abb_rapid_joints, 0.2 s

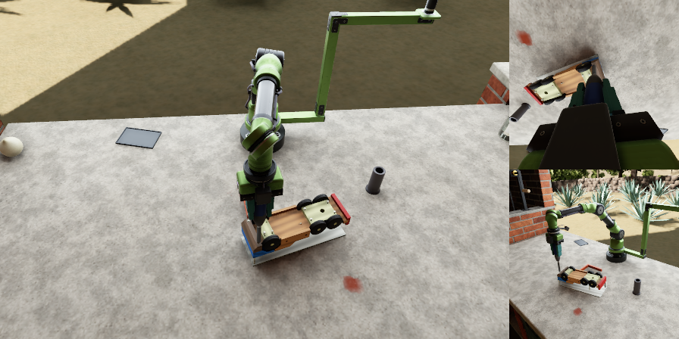R joints 2 39 -9 55 -26 104 -49, 524 -59 993, 1 1 -100, 12 -99 -1, 32. Camera 1060 -115 1685, -70 6 -71, 7 100 1
MoveAbsJ [1.8,38.5,-9.4,55.1,-26.5,104.2,-49.2], vmax, fine, tool0;
g_MoveTo 32.4;

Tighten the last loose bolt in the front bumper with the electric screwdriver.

MoveAbsJ [1.9,38.5,-9.3,55.9,-26.0,103.1,-48.7], vmax, fine, tool0;
g_MoveTo 22.5;
